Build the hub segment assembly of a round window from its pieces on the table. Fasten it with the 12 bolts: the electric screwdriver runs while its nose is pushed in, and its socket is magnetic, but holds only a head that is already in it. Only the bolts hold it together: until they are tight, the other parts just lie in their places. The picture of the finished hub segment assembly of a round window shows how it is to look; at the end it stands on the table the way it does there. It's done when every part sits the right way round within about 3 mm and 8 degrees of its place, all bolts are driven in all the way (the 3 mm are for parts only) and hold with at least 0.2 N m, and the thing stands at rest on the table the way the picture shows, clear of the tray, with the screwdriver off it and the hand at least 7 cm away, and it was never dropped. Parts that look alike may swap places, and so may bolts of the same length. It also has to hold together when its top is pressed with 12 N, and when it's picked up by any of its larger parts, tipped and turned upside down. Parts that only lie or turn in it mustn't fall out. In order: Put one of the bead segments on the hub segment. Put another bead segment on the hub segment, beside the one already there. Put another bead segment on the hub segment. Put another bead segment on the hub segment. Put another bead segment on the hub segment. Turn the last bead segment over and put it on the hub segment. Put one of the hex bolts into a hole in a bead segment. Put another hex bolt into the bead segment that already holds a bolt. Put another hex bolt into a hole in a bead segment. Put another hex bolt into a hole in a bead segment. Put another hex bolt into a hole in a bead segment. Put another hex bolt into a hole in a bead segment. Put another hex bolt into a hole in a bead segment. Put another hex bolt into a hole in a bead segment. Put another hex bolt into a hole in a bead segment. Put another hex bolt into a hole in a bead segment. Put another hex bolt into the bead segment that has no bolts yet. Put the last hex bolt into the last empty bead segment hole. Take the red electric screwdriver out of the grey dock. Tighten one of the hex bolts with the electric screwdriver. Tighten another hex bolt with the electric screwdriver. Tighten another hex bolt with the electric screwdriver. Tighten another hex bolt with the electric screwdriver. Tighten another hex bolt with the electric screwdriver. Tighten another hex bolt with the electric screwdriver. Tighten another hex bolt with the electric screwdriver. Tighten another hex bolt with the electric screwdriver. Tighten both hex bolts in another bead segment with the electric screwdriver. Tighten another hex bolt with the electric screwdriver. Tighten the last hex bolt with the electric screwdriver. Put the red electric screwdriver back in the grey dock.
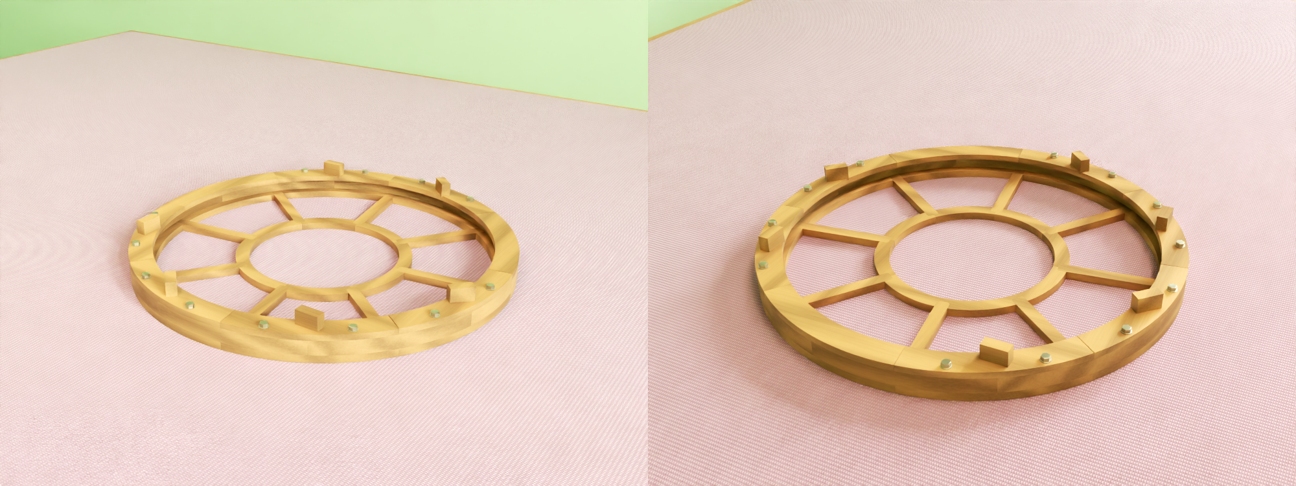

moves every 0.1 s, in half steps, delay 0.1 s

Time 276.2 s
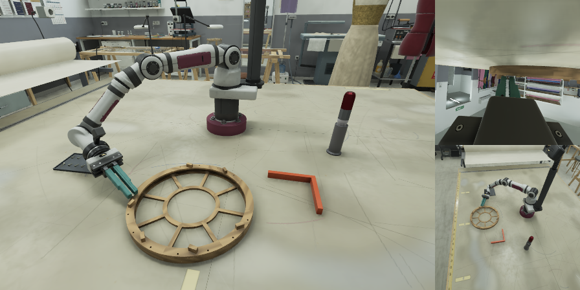C529 R443596360569533436568501574006

hold
hold
hold
hold
hold
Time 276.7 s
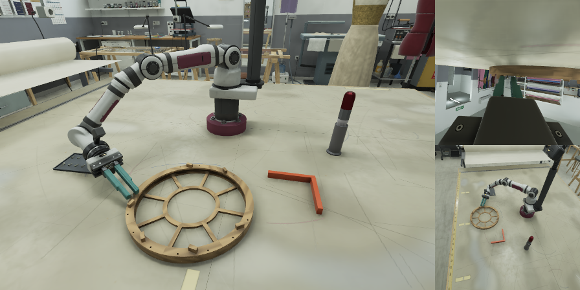C529 R443596360569533436568501574013

hold
hold
hold
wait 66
R500494500
R499488502
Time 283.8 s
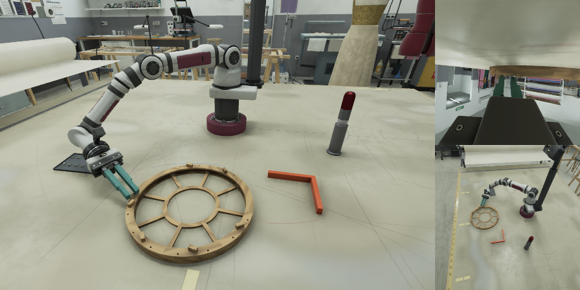C529 R443596360569533436568501574013

R492478509502506501500
R485470521503512502500
R471466541507520504500
R456470558510528506500
R441478572512536507500
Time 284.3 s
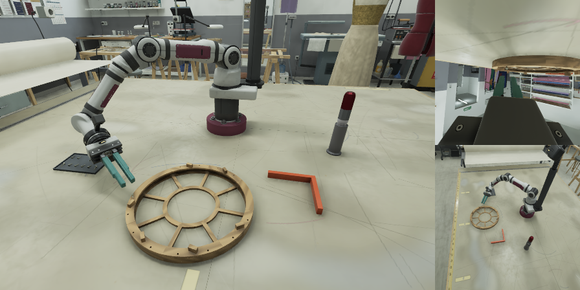C529 R437589368558538428577500563013

R430486582513542505500
R429494588513546505500
R431500589513548505500
R432504587513548505500
R428508585511550504500
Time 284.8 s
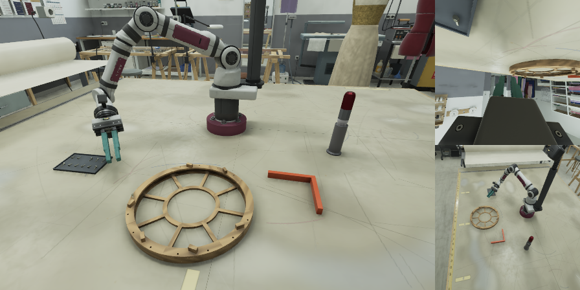C529 R422587388528547416595500531013

R425512586511552504500
R423516589511552504500
R431520585510548503500
R440526576507542504500
R454530561505534503500
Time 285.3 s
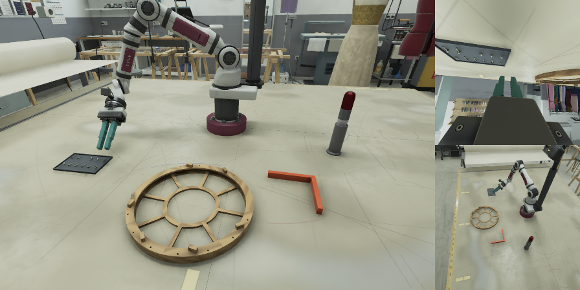C529 R405590410489554416599502489013

R467530543503524502500
R479526523503514502500
R490518508
R496510502
hold
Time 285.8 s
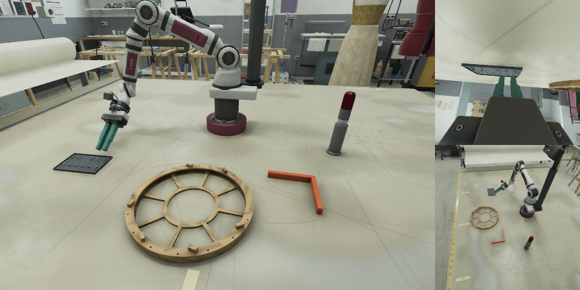C529 R399596418476555420597504474013

hold
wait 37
R499502497
R497506493500498500500
R497510486500496500500
R495514481498494499500
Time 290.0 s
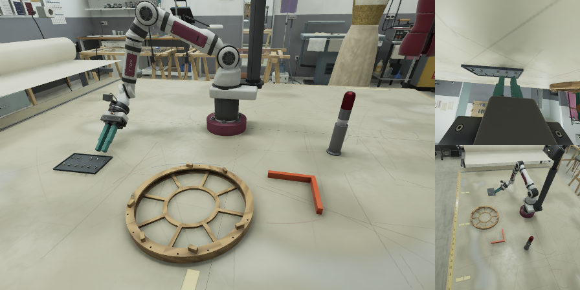C529 R399597417477556420597504475013

R493516477500494500500
R494516478500494500500
R494512483
R494510490500498500500
R494506494
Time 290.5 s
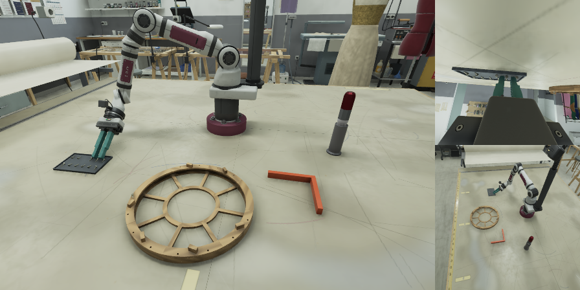C529 R397601412481555419598504480013

hold
R500502500
R500502500500500500487
hold
hold
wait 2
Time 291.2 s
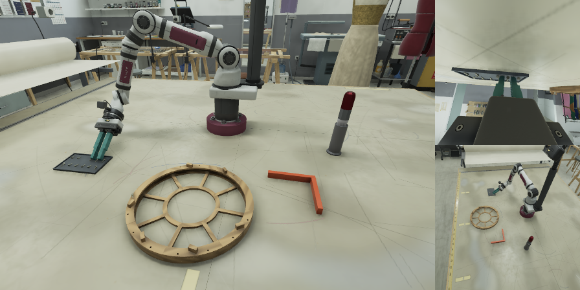C529 R397601411481555419598504480013

hold
hold
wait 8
R500496500
R502488501
R503472499503498499500
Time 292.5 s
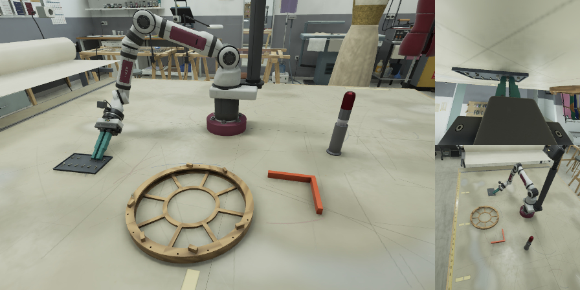C529 R397601411481555419598504480006

R508460495504494500500
R514454480511488497500
R523454462518478497500
R534462443530466497500
R542472430537456496500
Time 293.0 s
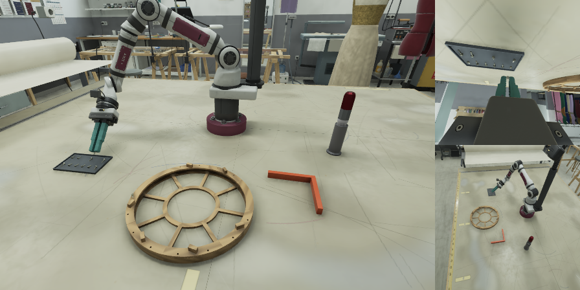C529 R400590406491564424600504491006

R551480423541450497500
R556486422540448499500
R560488426538448502500
R561490429536446505500
R560492426532446510500
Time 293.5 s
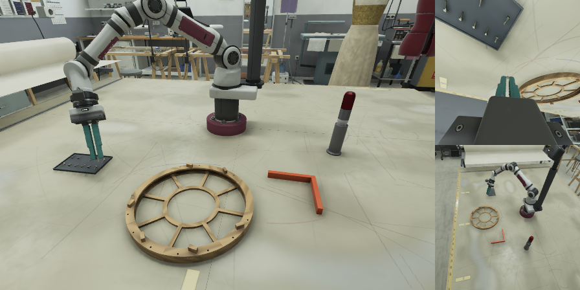C529 R413585386519586454593499536006

R562496420526448511500
R564502417521448515500
R564508417518450517500
R563512419513450522500
R564514420508452521500
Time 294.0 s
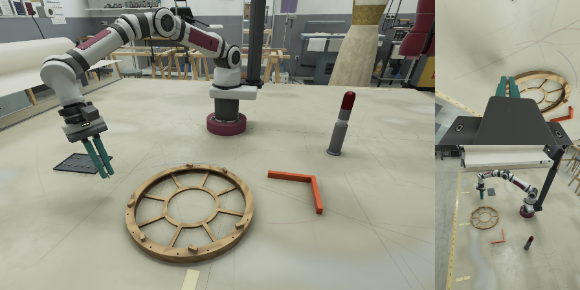C529 R429585365522596484568497573006

R561518425504454521500
R555524431502460520500
R542526446501468517500
R529524464500478512500
R516520481499486506500
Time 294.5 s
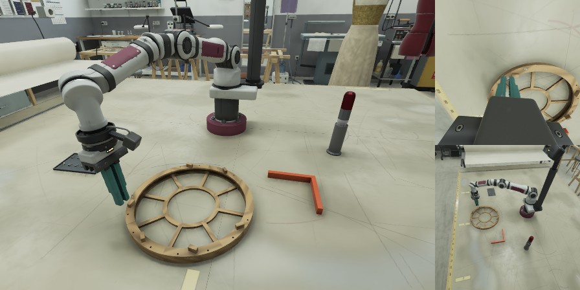C529 R442590348508600495538502592006

R505514491
R502508497
hold
hold
hold
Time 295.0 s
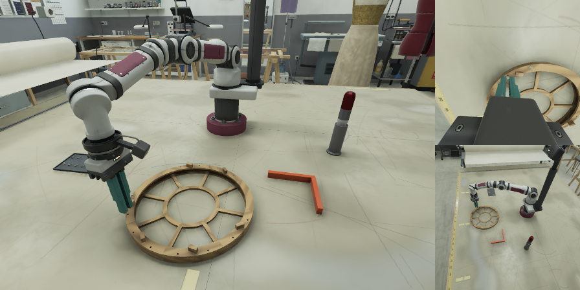C529 R444592346507600494534503594006

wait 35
R502504501
R503510499497502501500
R503510499
R501510498
R500508500
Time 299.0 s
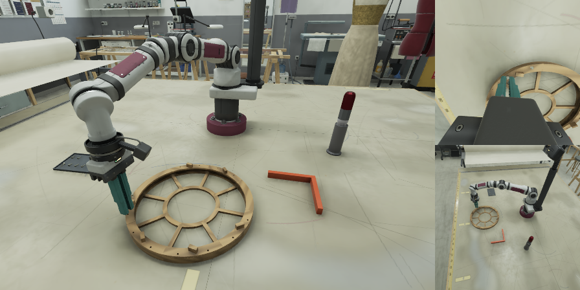C529 R444594346506600493535504593006

R500506500502500501500
R499504502502500504500
R499502502504500509500
R499504502507500520500
R502502501511500528500
